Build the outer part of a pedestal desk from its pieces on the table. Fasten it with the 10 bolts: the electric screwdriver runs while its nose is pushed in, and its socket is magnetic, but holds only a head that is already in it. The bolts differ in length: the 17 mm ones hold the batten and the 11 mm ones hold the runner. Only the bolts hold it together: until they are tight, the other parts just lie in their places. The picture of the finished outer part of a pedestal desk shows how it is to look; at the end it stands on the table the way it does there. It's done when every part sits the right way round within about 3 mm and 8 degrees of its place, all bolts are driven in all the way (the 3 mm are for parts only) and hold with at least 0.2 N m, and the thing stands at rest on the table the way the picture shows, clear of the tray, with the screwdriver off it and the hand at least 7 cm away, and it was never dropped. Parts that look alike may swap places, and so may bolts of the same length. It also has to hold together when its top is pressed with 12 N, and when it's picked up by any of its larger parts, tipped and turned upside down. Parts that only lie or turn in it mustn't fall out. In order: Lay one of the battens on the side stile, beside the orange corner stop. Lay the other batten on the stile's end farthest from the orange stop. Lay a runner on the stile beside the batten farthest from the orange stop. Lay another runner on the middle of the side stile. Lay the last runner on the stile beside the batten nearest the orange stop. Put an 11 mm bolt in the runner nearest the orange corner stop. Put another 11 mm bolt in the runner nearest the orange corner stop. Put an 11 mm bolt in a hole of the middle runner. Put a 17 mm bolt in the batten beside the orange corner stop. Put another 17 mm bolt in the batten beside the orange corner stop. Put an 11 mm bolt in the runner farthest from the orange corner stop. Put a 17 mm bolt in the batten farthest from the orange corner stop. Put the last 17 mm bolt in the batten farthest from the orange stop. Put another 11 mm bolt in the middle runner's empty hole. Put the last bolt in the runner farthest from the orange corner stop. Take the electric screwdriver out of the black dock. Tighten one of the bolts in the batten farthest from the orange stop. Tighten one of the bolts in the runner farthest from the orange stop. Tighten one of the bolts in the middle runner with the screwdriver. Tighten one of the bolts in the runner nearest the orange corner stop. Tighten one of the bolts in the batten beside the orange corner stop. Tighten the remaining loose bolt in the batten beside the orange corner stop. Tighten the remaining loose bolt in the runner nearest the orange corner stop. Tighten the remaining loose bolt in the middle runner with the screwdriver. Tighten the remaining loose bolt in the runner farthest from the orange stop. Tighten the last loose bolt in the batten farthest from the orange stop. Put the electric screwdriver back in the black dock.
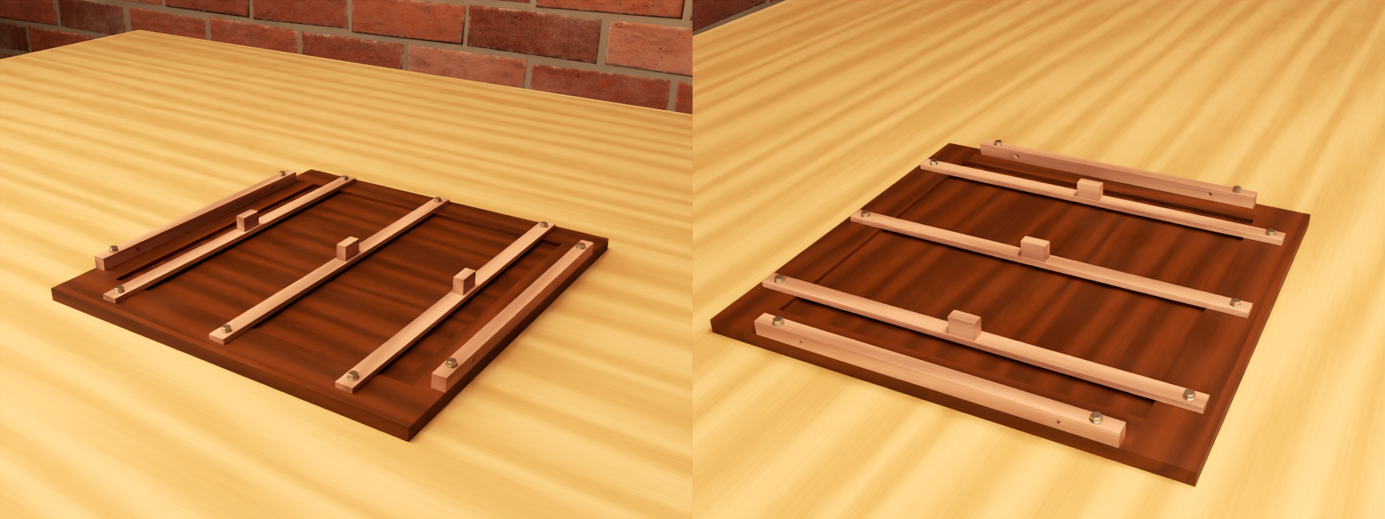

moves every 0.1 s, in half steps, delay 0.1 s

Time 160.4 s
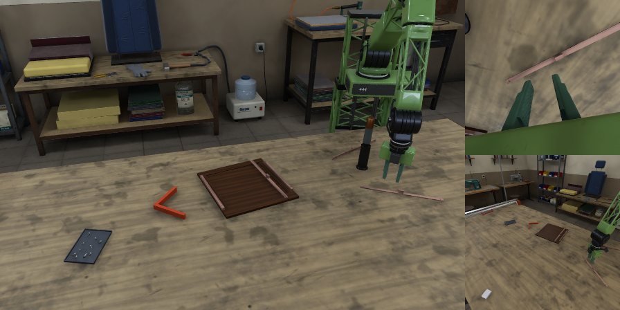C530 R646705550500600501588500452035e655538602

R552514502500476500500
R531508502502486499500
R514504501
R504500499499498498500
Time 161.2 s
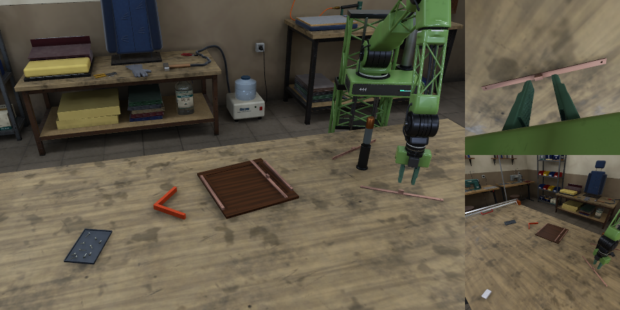C530 R658708551500600501595500469035e664540599

hold
hold
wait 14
R500502500500500500497
R496510498
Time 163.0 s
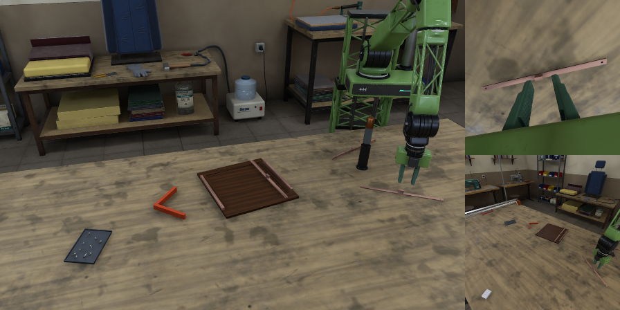C530 R658708551500600501595500469035e664540599

R492520497
R488532495500502500497
R485540495
R489538496
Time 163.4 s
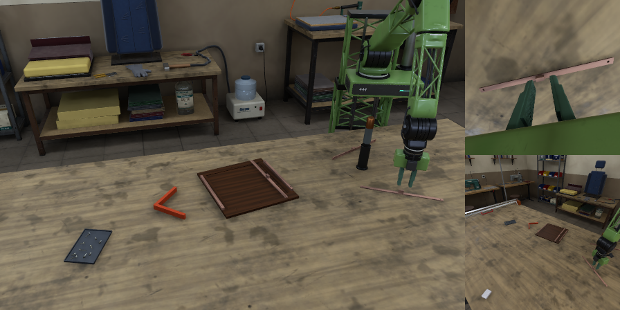C530 R657712550500600501595500469029e662543597

R495530497
R499518498
R500512500
R500504500
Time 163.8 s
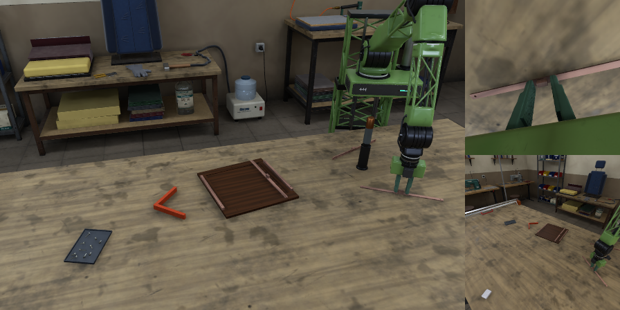C530 R655719550500600501595500469028e661548594

R500502500
R500502500500500500482
hold
hold
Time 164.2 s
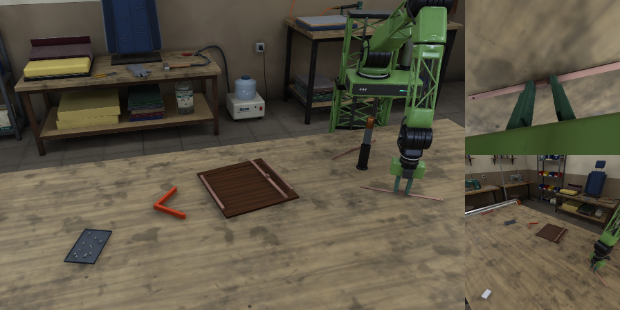C530 R655719550500600501595500469028e661549594

hold
hold
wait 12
R500496500
R500488500
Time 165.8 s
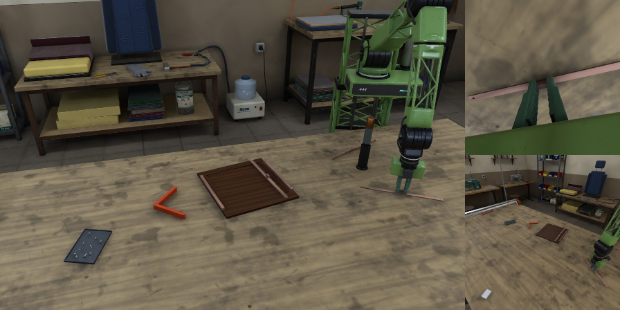C530 R655719550500600501595500469017e661549594

R500472500
R500456500
R500444500
R500436500
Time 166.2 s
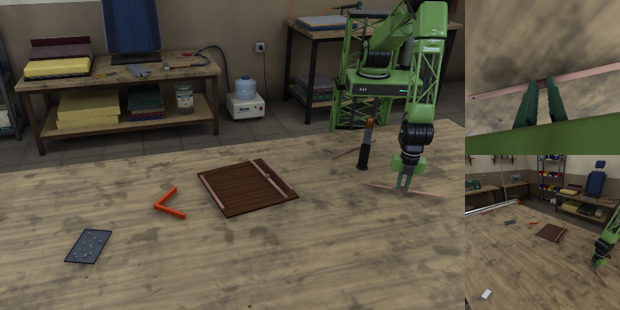C530 R655714550500600501595500469017e661545596

R498442501
R498456501
R500474500
R501488502
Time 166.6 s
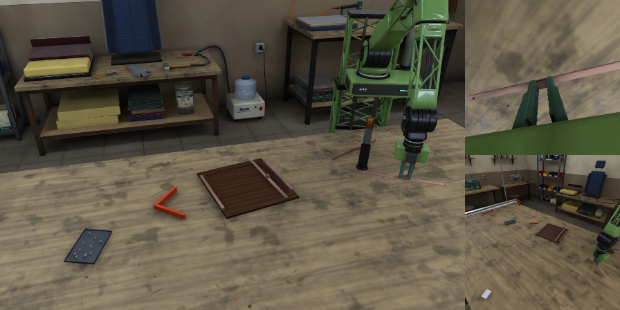C530 R655702550500600501595500469017e662536602

hold
hold
hold
B500499499
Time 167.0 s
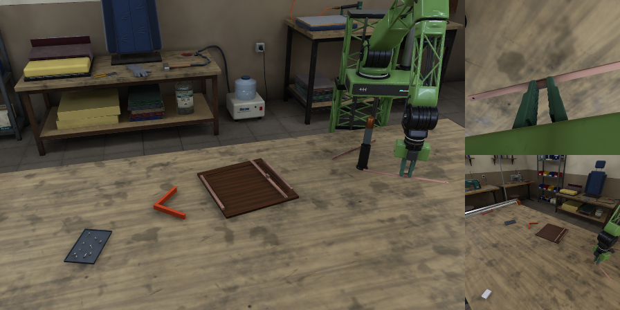C530 R655700550500600501595500469017e662534603

B502494491
B505486475
B509475457
B513467443
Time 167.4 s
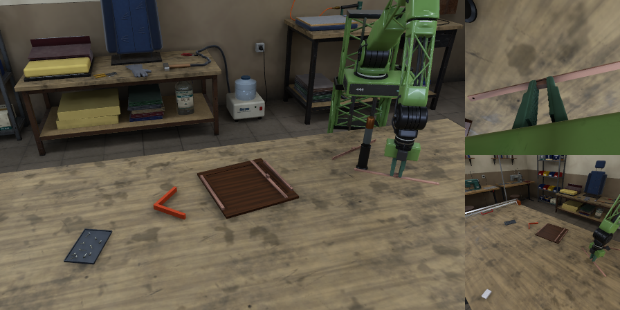C530 R642700550500600501593500464017e655534603

B517463436
B519463434
B519466438
B517472447
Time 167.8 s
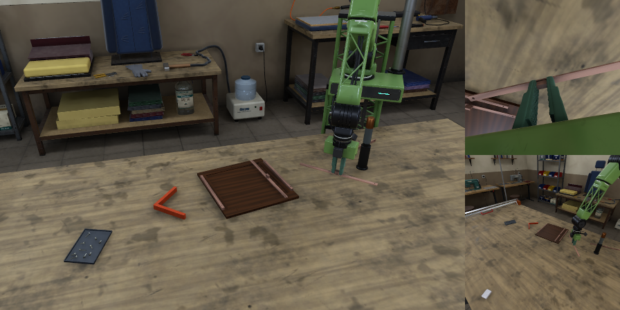C530 R587701557501600501585500447017e612535606

B513481461
B508490478
hold
hold
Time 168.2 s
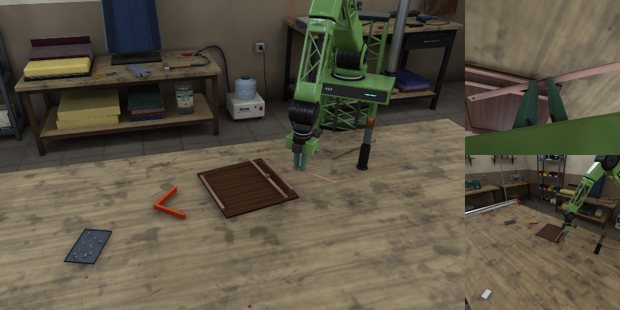C530 R559701563501600501579500439017e583535611

hold
hold
hold
hold
hold
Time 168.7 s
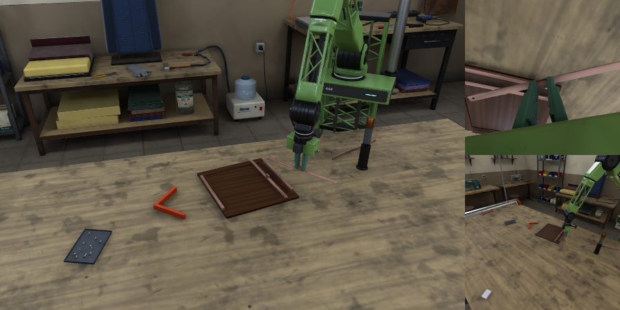C530 R560700563501600501579500439017e584535611

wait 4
R492502499500502500500
R479502500500506500500
R457506500500512500500
R438508502500518500500
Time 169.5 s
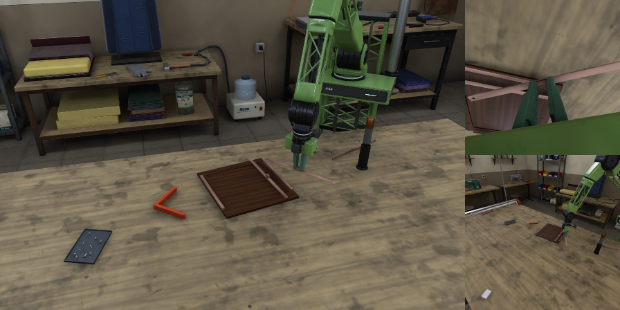C530 R558701563501600501578500438017e583535611

R418510500500522500500
R405512501500526500500
R401514502498528501500
R399514503498528501500
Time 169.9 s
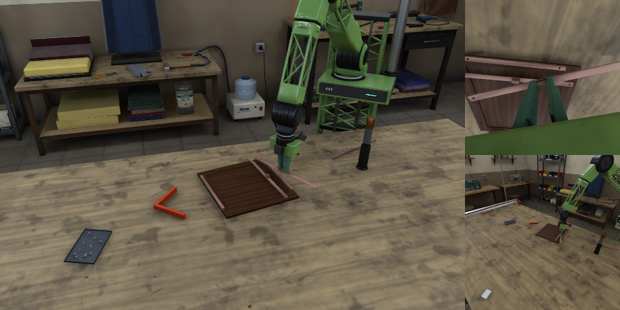C530 R541703563501600501567500426017e572540613

R399510503498528501500
R401512502500528500500
R411514501500524500500
R422518502498520501500
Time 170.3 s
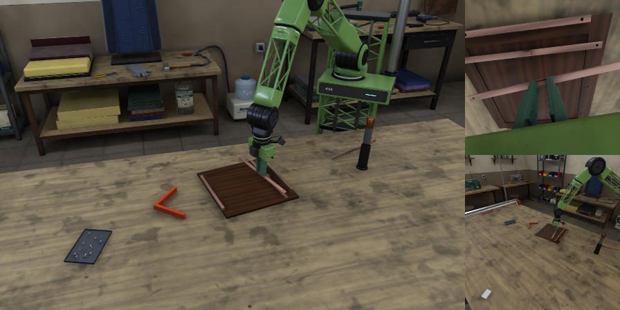C530 R520705564501600500550500414017e559547617

R445524501498514501500
R469528501500510500500
R486526499
R494520500
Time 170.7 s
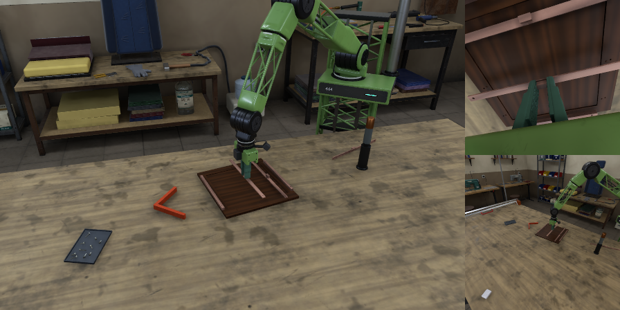C530 R508710564501600500540499408017e551554618

R498510501
hold
hold
hold
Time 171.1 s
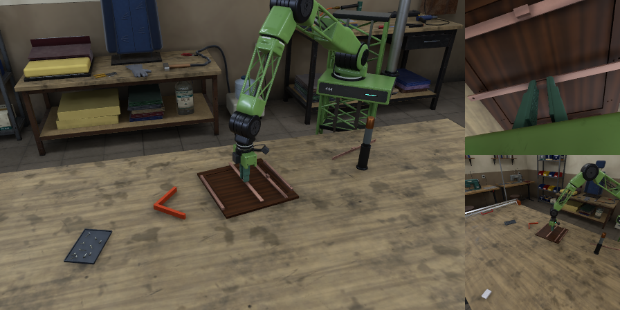C530 R507713564501600500540500408017e550556617

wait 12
R500502500
R502506499
R503510500
R504512502
R503512500
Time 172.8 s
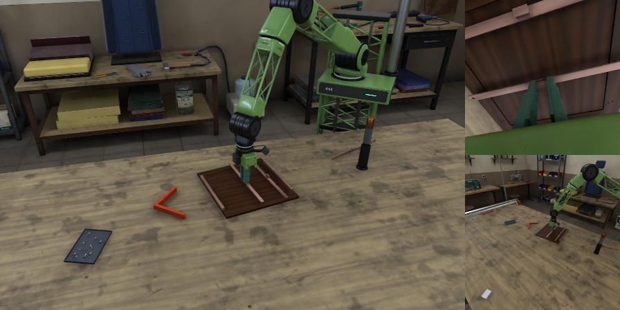C530 R507714564501600500540500408017e550557617

R503512500
R500508500
hold
R500502500
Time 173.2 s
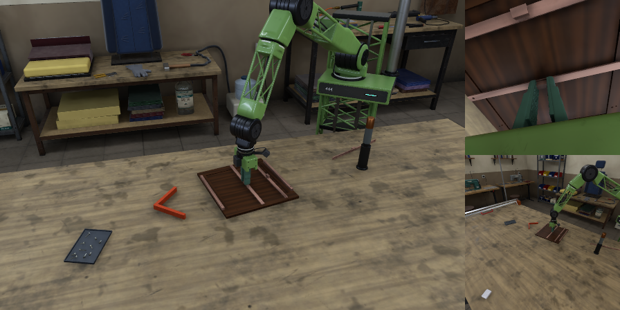C530 R508717564501600500540500408017e549558616

hold
hold
hold
hold
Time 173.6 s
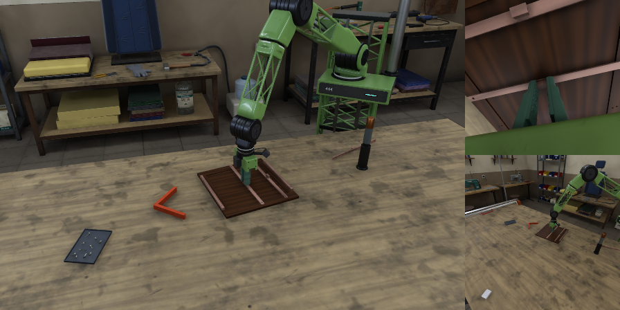C530 R508717564501600500540500408017e549558616

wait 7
R500500500500500500515
R500500500500500500509
hold
hold
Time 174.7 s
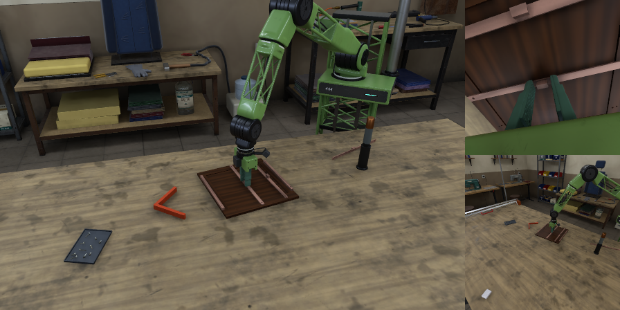C530 R508717564501600500540500408025e549558616

R500498500
R500490500
R500480500500500500507
R500464500
